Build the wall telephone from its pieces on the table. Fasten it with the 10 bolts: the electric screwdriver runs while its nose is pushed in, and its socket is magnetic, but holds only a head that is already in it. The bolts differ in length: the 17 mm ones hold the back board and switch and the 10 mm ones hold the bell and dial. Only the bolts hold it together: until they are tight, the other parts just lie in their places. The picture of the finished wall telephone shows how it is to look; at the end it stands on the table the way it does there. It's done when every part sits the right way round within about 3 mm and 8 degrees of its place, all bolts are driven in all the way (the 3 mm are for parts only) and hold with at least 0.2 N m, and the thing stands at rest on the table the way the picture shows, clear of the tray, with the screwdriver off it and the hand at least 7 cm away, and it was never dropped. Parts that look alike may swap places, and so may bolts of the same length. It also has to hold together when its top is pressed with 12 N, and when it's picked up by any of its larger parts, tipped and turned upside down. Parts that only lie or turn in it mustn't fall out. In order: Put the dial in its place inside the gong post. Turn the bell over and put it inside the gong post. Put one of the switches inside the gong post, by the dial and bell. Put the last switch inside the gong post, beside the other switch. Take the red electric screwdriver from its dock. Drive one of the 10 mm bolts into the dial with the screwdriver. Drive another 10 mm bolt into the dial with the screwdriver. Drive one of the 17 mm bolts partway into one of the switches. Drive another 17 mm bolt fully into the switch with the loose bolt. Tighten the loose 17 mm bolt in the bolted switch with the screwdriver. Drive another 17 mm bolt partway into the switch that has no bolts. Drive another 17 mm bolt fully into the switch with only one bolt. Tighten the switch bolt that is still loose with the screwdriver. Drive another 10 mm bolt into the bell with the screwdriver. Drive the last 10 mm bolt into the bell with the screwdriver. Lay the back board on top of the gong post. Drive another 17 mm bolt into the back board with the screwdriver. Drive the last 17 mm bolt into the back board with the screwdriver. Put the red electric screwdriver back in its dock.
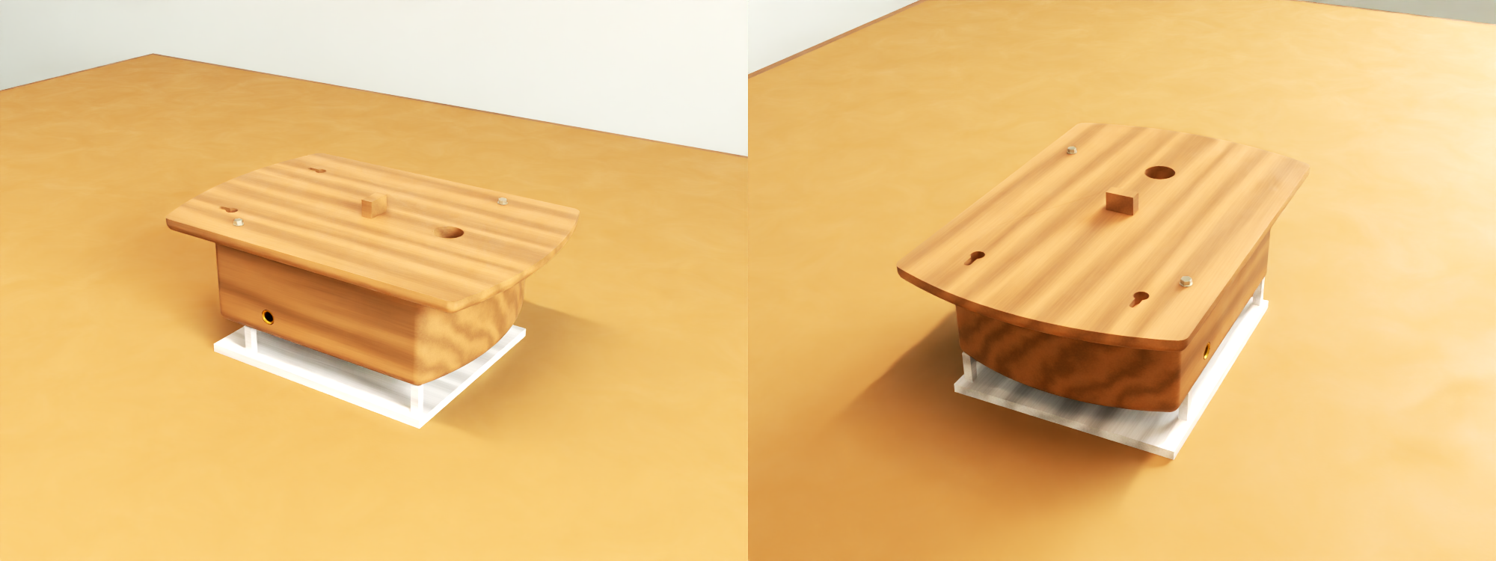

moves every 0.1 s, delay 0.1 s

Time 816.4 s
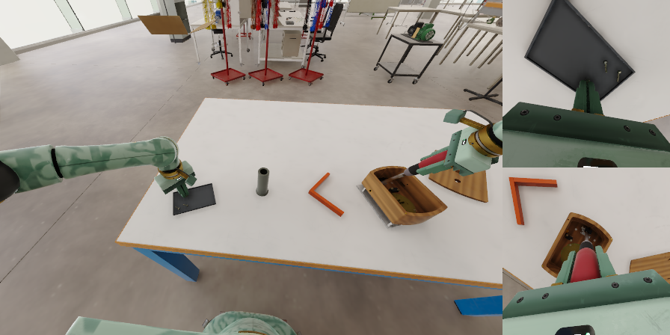C547 R624589333492593536559475577035e635551243 L438633336500600501430500429002e388552290 E506548

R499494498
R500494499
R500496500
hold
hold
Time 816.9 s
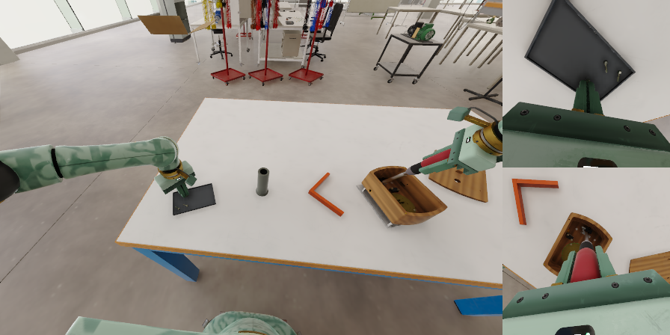C547 R624587333492593535559476577035e635551243 L438633336500600501430500429002e389552290 E506548

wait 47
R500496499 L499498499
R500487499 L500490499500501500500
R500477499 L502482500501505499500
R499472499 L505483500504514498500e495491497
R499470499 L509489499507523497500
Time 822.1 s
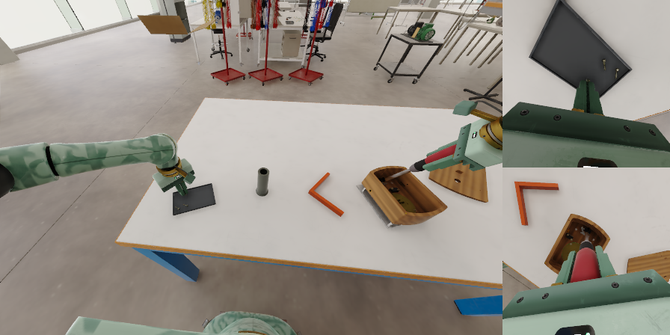C547 R624582333492593535559476577035e635550244 L438629336501600501428501431002e387550289 E506548

R497471500 L512493499510530497508
R491475500 L513494500511533498500
R476483500498500499500 L513495500512533499500
R463490501497500499500 L513495500513533500500
R456494501497500500500 L513495500514533501500
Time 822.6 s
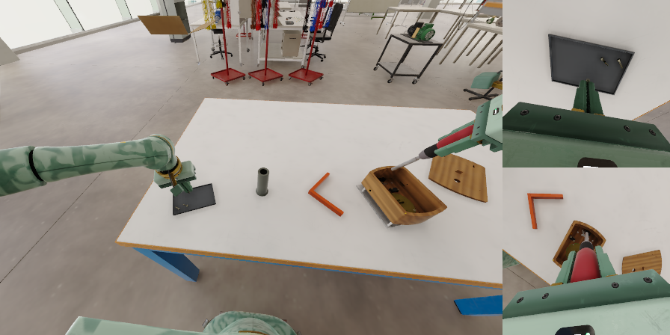C547 R619569333492594534559477578035e634546249 L444625337509598517403512481002e384550286 E506548

R453495500497500500500 L514495499515533502500
R453494500497499500500 L514494499516533504500
R453494501497499500500 L513494499516532505500
R453494500497500500500 L513494500516531506500e497500496
R453494499497500499500 L513495499517531507500
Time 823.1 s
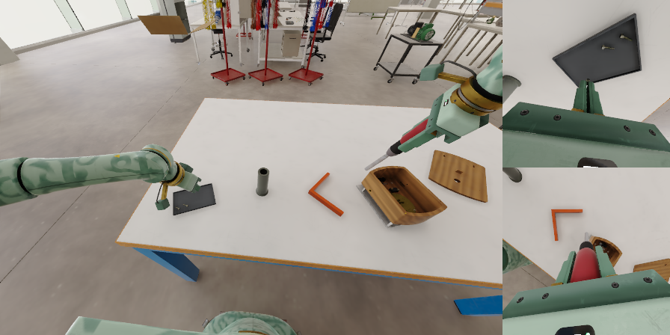C547 R591567334493596527558481579035e627544263 L453621337521591536414500550002e381552282 E506548

R454493499497500499500 L514494499519530508500
R454493500497500500500 L513494499519529509500
R454493501496500500500 L513494499519528511500
R454493501496500500500 L513494499520527512500
R454494500497499500500 L514494499521527513500e501501501
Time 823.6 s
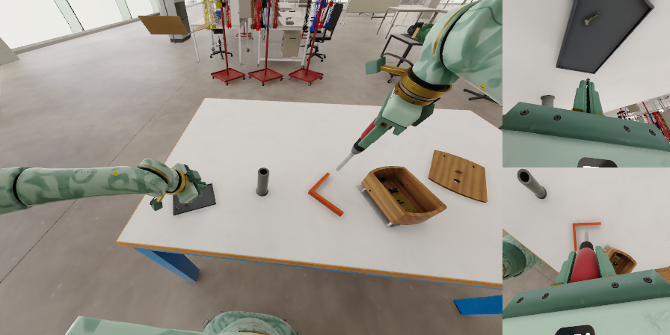C547 R568564334495598521558485580035e619539275 L459619337529581551452467581002e380553281 E506548

R454494500498499500500 L514494499521526513500
R454493500497500500500 L514493498522524514500
R453492500497500500500e466488524 L513493498522523515500
R453493500497500499500 L513493499523522517500
R454494501497500499500 L512493499523521517500
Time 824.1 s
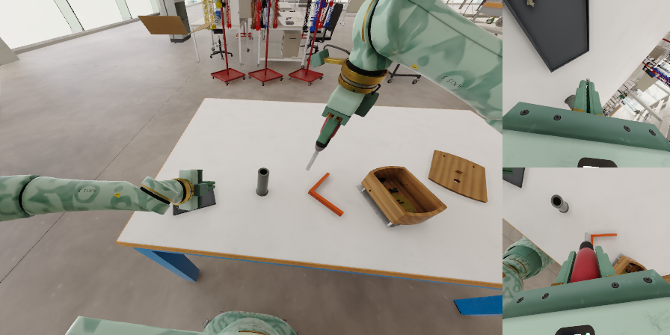C547 R543561334496599515558490581035e602531289 L467615337537566565506429570002e381555281 E506548

R454493500497500500500 L513492498523520518500
R454494499498500500500 L513493498524519519500e507502507
R454494499498500500500 L513494498525518519500
R454494500497500500500e457494510 L513493498525517520500
R454494501497500500500 L512493498525515521500
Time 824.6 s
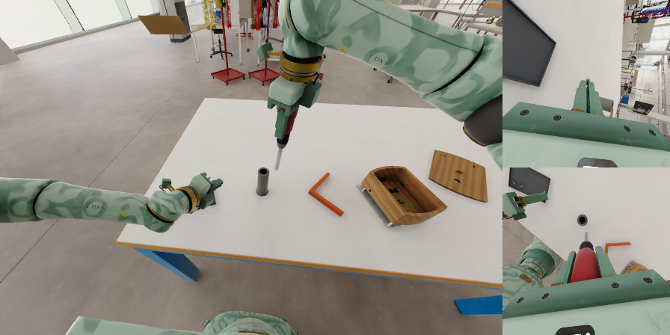C547 R514558334498600508558495581035e575523298 L475611336544547576557420516002e385558285 E506548

R455494500497499500500 L513492499526513521500
R457494500498499500500 L513492499526512521500e513503511
R461495500498500500500 L513493497526511522500
R469499500 L512493498526509522500
R479504500499500501500 L512493498525508522500
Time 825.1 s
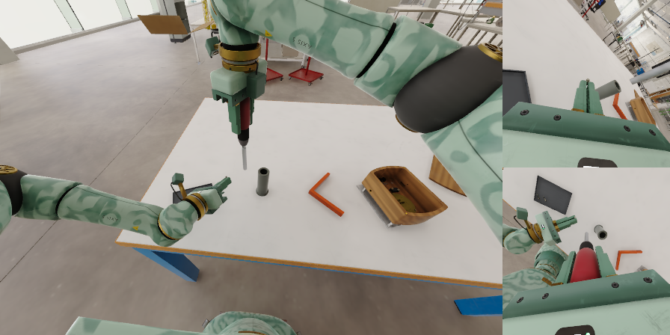C547 R491556334499600502558499582035e551520298 L483607335548527584583456467002e393560291 E505548

R491508500 L512494497524506521500e516502511
R498510500 L510495498521505518500
R501508499 L507496498513503511500
R500503499 L503498499506501505500
R500500499 L500498499503500502500
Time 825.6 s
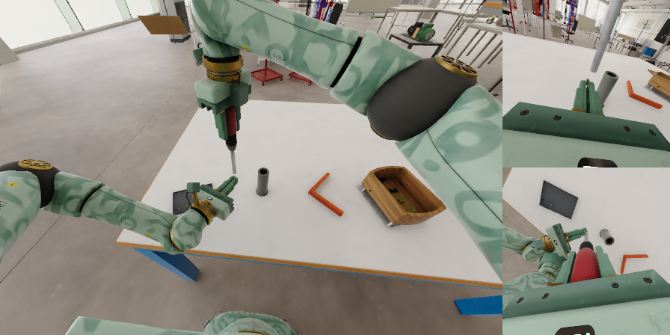C547 R487561334498600501557500582035e549523299 L487605334550512586587497450002e398561295 E505548

L500499499
hold
hold
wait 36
R499501500
R499504500
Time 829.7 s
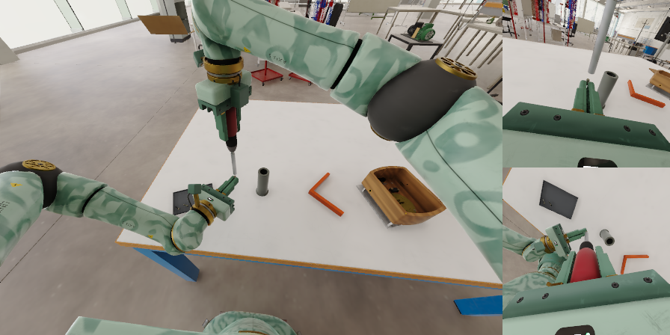C547 R487561334498600501557500582035e549523299 L488605334549511586587500450002e399561295 E506548

R499504499
R500503499 L500499499
R500501499
R500500499
hold
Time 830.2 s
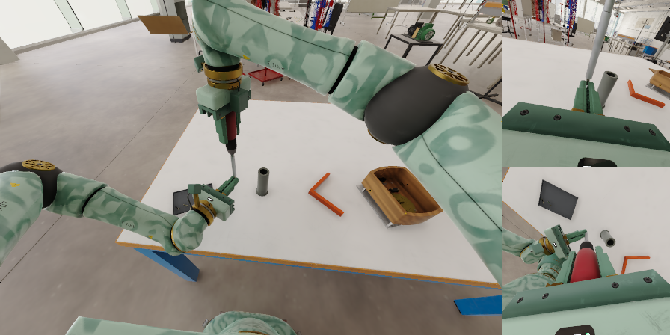C547 R487564335498600501557500582035e549525299 L488605334549511586587500450002e399561295 E506548

hold
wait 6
R501499500
R501501500
R500502499
R500503499
